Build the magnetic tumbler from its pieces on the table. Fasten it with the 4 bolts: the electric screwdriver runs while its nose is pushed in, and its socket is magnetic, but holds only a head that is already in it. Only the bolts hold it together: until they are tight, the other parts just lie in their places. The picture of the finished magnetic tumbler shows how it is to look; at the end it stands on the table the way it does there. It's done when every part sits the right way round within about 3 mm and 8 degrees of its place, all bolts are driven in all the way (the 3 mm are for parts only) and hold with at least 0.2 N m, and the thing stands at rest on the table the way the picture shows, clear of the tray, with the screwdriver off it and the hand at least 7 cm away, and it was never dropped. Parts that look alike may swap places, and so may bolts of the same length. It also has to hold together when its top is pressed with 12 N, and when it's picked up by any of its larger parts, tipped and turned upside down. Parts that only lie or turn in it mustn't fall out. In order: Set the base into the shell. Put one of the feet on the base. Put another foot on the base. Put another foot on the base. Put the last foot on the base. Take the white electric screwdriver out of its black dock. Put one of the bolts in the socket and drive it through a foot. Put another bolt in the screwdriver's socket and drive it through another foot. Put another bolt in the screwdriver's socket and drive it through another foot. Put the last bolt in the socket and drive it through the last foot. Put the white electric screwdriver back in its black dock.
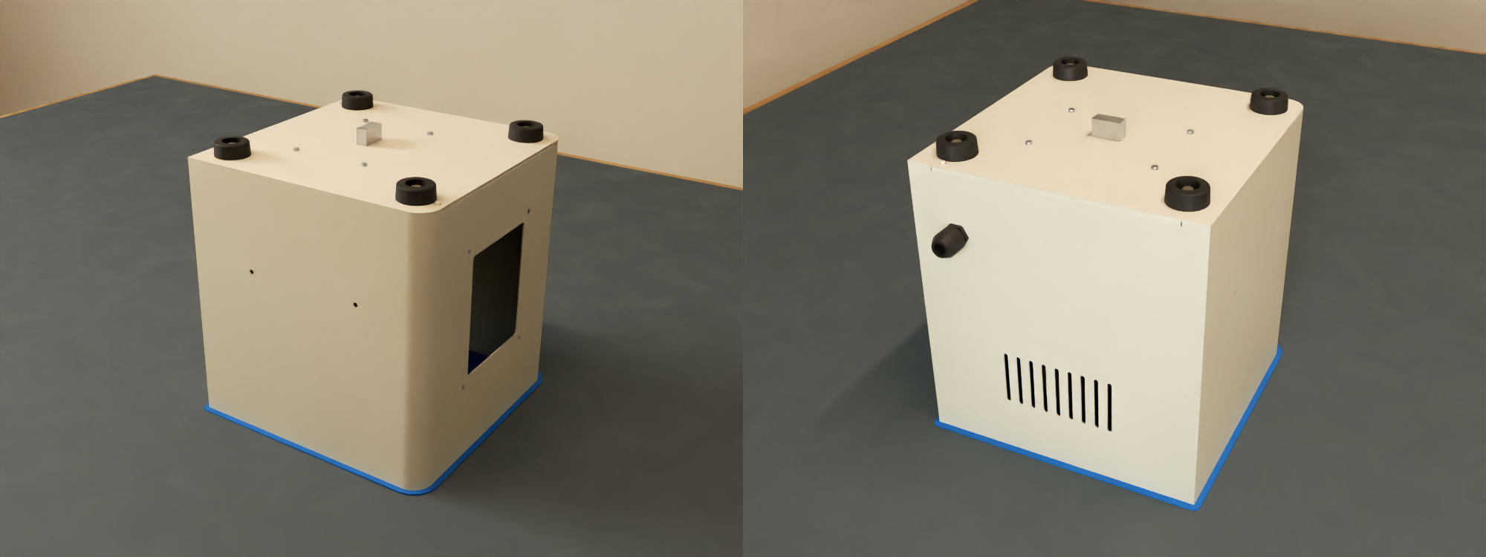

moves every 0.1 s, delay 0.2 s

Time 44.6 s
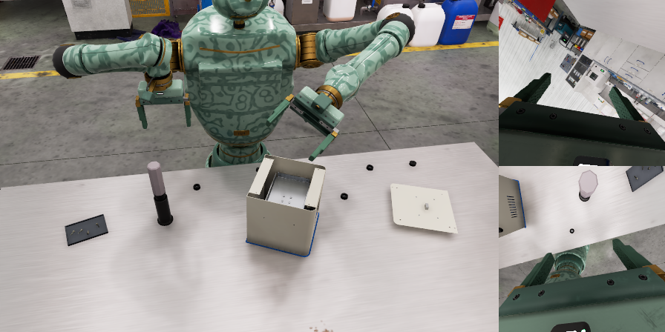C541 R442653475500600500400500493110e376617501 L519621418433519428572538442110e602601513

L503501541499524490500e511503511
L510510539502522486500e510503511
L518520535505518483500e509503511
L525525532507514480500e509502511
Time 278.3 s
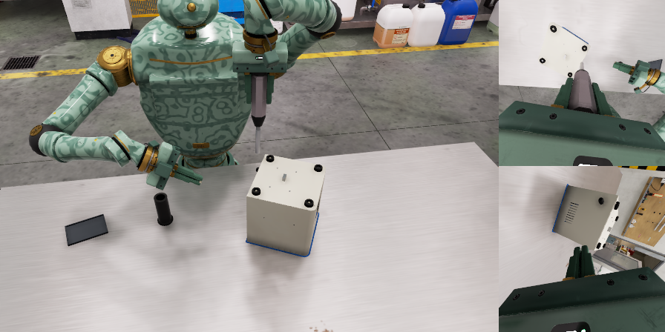C541 R469672440589546499540426554002e358664471 L504612440500600500400500502034e545585492

R527487500475491489500
R527487500475492490500
R527487500475492490500
R527488500474494490500
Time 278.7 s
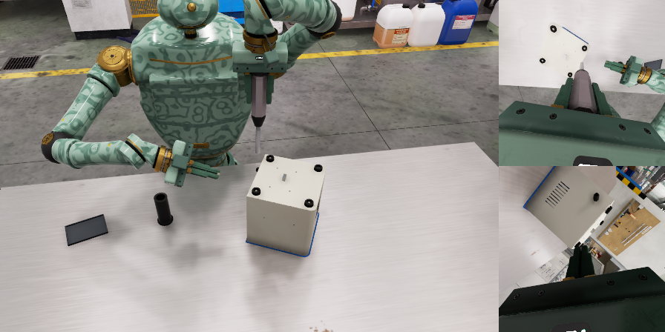C541 R481667439595532498520447583002e367669469 L504612440500600500400500502034e545585492

R526488501474495490500
R529487501475496490500
R532487501477497491500
R529489501485499495500
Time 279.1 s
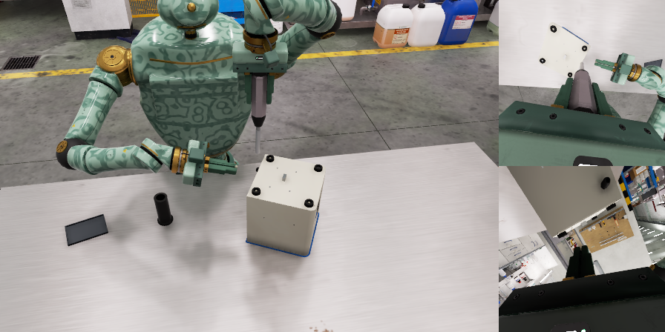C541 R492662439598519498507477597002e374673468 L504612440500600500400500502034e545585492

R523491501494500498500
R513494501
R505498501
hold
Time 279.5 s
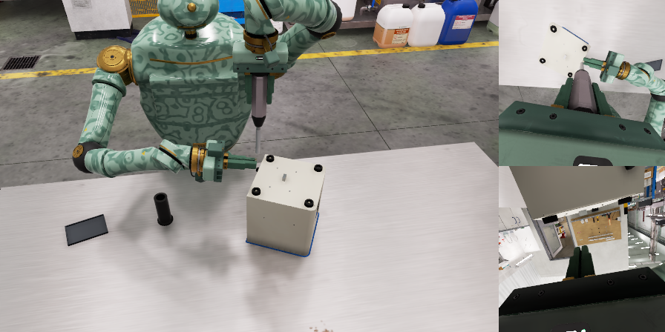C541 R504657439600510497503499600002e385674466 L504612440500600500400500502034e545585492

hold
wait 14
R499498501
R497494502
R495490503
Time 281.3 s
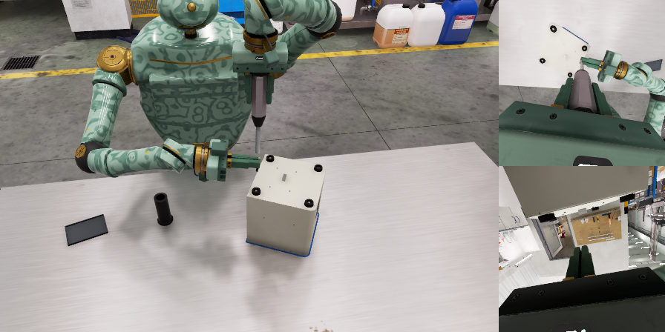C541 R505657439600510497503499600002e386674466 L504612440500600500400500502034e545585492

R496491502
R498493501
R500494501
R500494501
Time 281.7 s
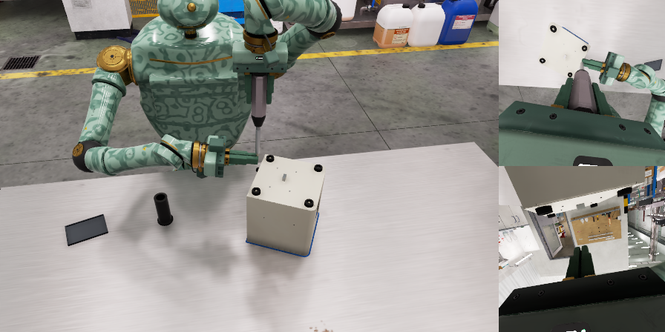C541 R504654439599510497503499600002e385672465 L504612440500600500400500502034e545585492

R500493501
R500492501
R500493501
R500493501
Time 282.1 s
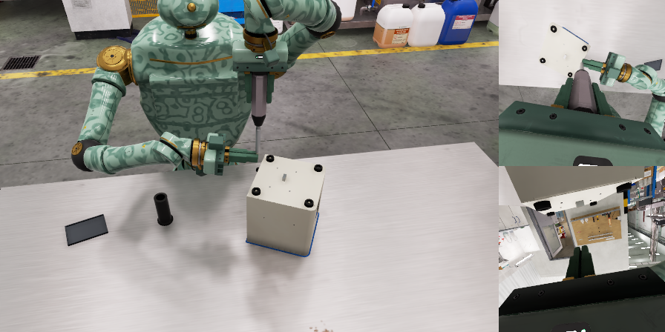C541 R504653439599510497503499600002e385671464 L504612440500600500400500502034e545585493

hold
R499494500
hold
hold
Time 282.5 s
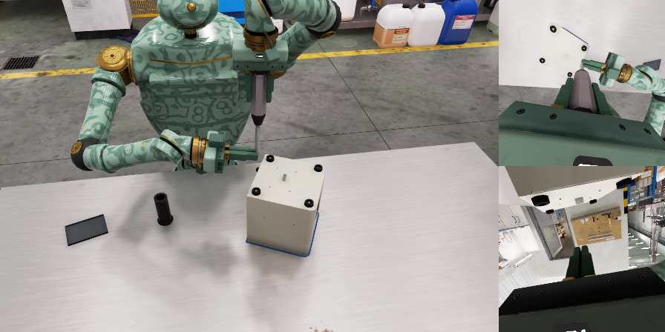C541 R504651439599510497503499600002e385670464 L504611440499600500400499502034e545584493

L500502501
hold
hold
hold
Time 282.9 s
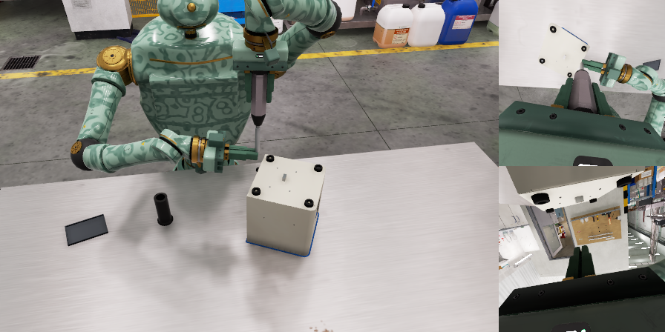C541 R504651439599510497503499600002e385669464 L504612440499600500400499502034e545585493

hold
hold
hold
hold
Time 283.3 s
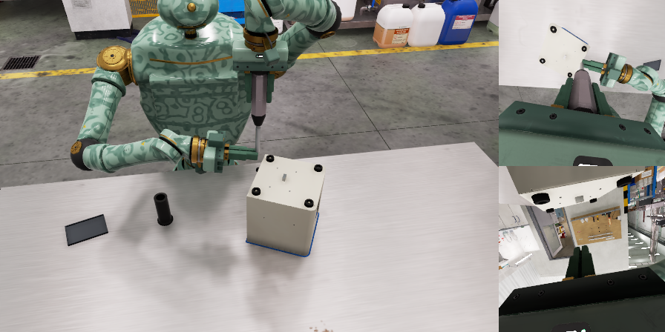C541 R504651439599510497503499600003e385669464 L504612440500600500400500502034e545585493

hold
hold
hold
hold
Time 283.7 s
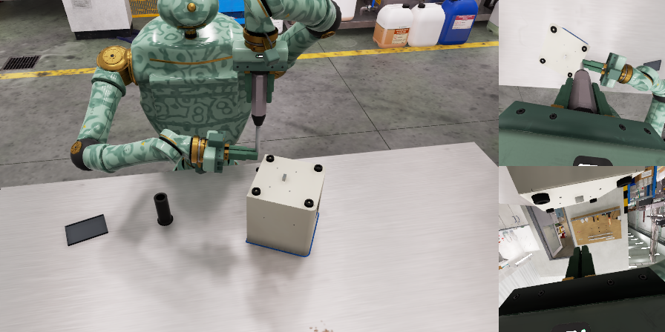C541 R504651439599510497503499600002e385669464 L504612440500600500400500501034e545584493

hold
hold
hold
hold
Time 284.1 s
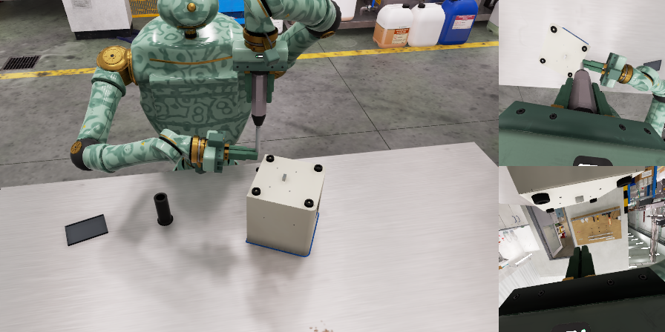C541 R504651439599510497503499600002e385669464 L504612440500600500400500502034e545584493

hold
hold
hold
hold
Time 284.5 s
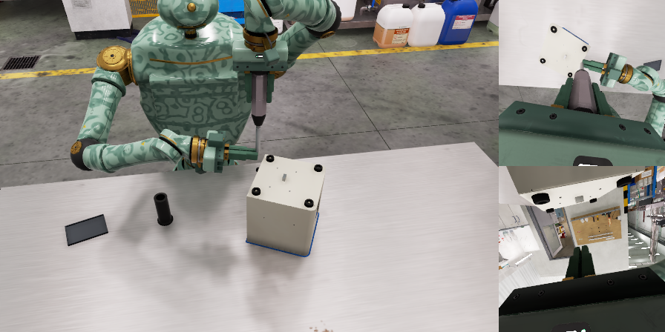C541 R504651439599510497503499600003e385669464 L504612440500600500400500501034e545584493

hold
hold
hold
hold
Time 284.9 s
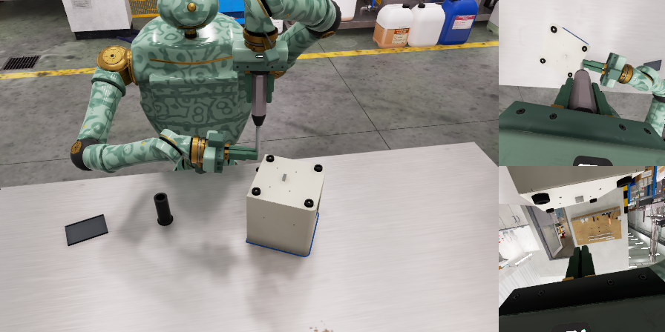C541 R504651439599510497503499600002e385669464 L504612440500600500400500501034e545584493

hold
hold
hold
R501498501
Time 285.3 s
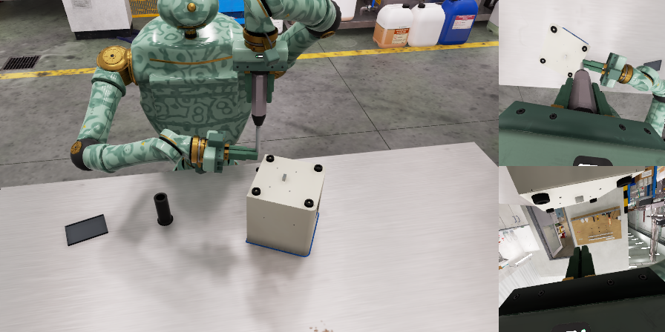C541 R504651439599510497503499600001e385669464 L504612440500600500400500501034e544584493

hold
hold
hold
hold
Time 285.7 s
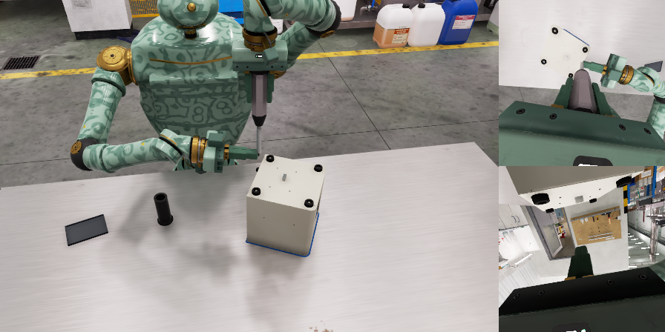C541 R504651439599510497503499600000e385670464 L504612440501600499400501502033e544584493

R500498501
hold
hold
hold
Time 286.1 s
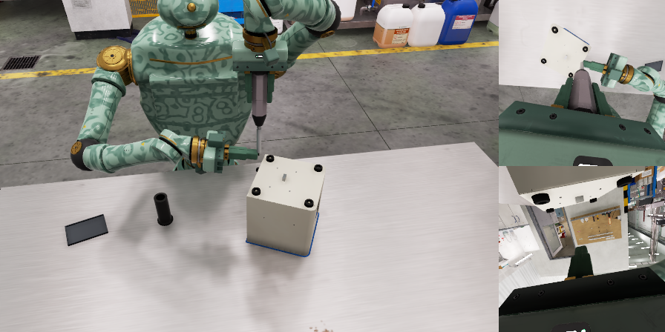C541 R504651439599510497503499600000e385670464 L504612440501600500400501501033e544584493

hold
hold
R500498500500500499516
hold
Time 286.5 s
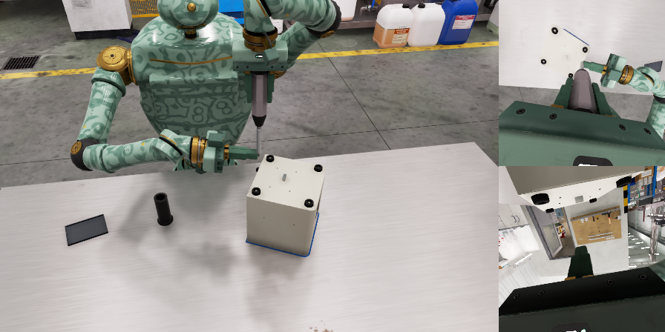C541 R504651439599510497503499600000e385670464 L504612439501600499400501501034e545584493

hold
hold
R499498502 L500501502
R490498502 L507496504
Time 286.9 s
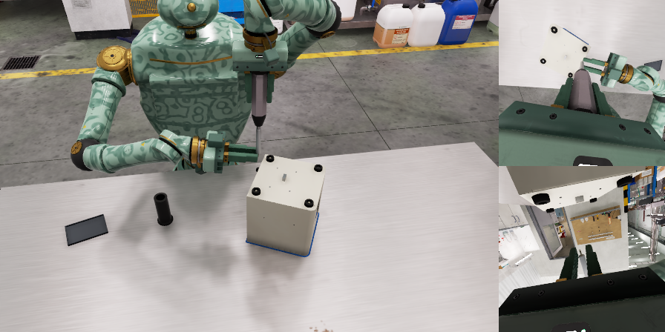C541 R504651439599510497503499600016e385670464 L504612440500600500400500502034e545584493

R477500502499500500500 L517491508
R463503502500500506500 L530492513
R454504503500499513504 L541500517
R451504502500499520500 L546509518
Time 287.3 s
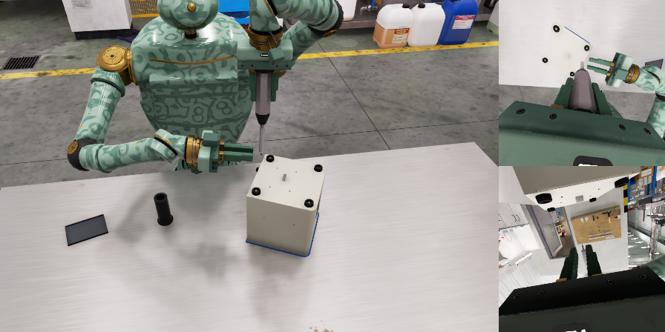C541 R499650439599510497503500600016e381670465 L508611441500600500400500502034e547584495

R450504501501500525503 L545515518
R448504501501500528500 L543519518
R446503501501499529504 L542522519
R445502501501499529500 L539524518
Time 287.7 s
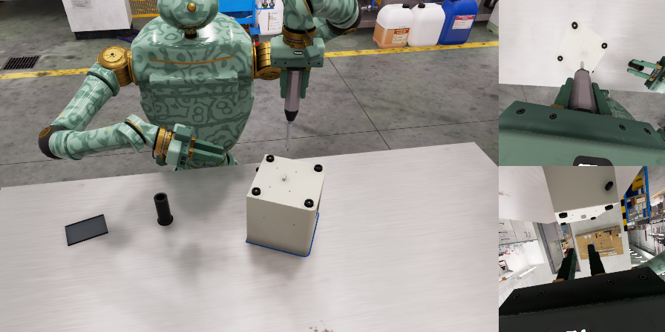C541 R479652440594535497503500600023e364658466 L526614448500600500400500502034e562587504

R445501500501500528504 L534526515
R444500500501500528500 L524524510
R444500501501500529503 L513519506
R444499500501500529500 L505511504
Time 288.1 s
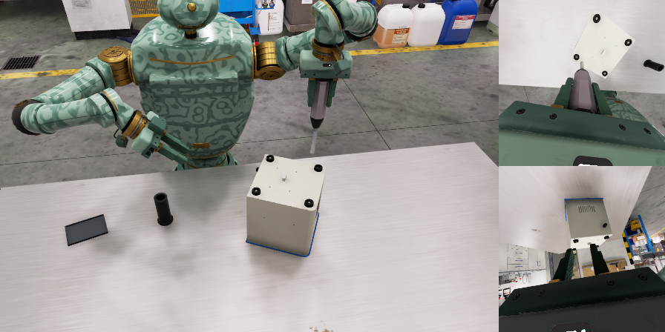C541 R453653440569573498503500600031e351635470 L545627455499600500400499502034e578599515

R444498500501500529500 L501503502
R443497500501500529500
R443497500501500529500
R446498500501500526500
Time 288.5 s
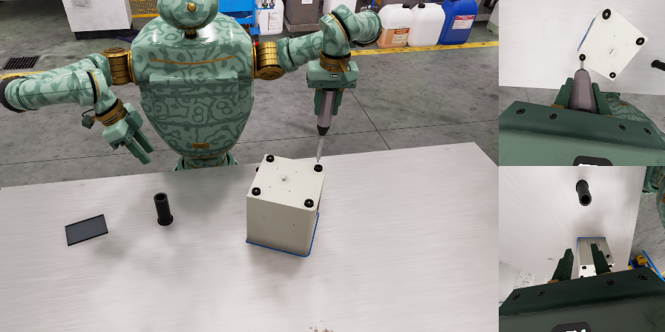C541 R429652440534594499503500600034e349620474 L547631456500600500400500502034e579601515

R451498500500500521505
R460498499500500513500
R471498499500501506497
R483499500
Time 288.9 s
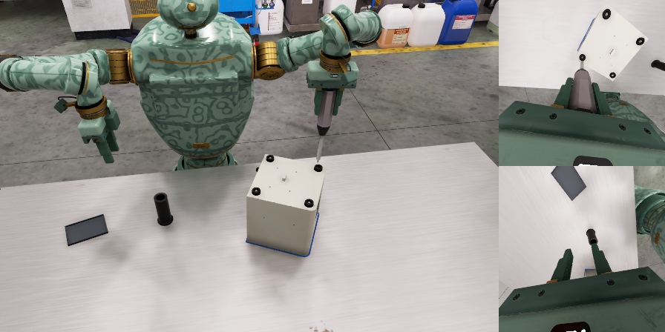C541 R410652440505600499502500600039e347612478 L547631456500600501400500502034e579601515

hold
hold
hold
hold
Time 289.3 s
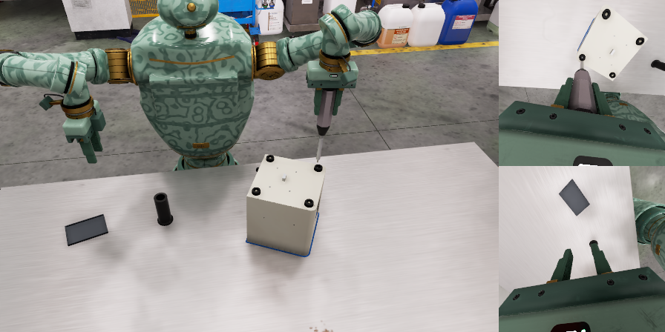C541 R402651440500600500503500600036e344611481 L547631456500600501400500502034e579601515

hold
hold
hold
hold
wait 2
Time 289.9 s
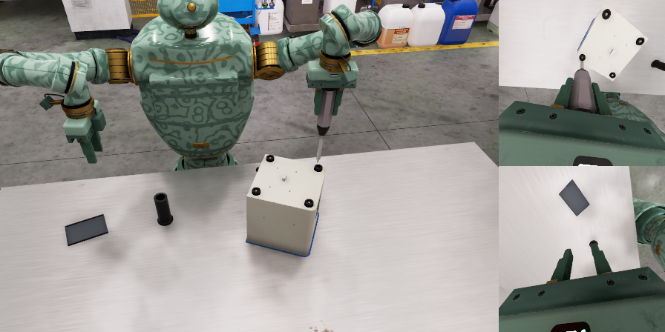C541 R402651440499600500503500600036e344611481 L547631456500600500400500502034e579601515

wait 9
L500499498
L501500494
L501501493
L501500494
L500501497
